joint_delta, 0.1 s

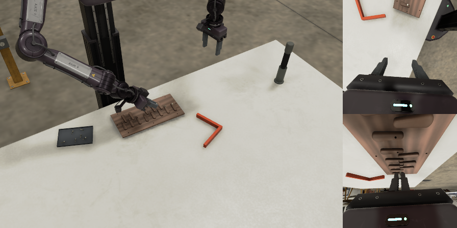R joints 48 31 -101 81 -18 4 36, 400 33 63, 6 70 -71, -100 4 -4, 6. L joints 103 71 -122 115 -70 -5 52, 389 329 253, 0 0 -100, -98 -17 0, 68. Torso joints 882. Base. Camera 1350 -430 1148, -59 34 -74, 50 86 0

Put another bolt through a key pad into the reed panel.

R477471497446533534482494 L500500500501499500501500 B500500500
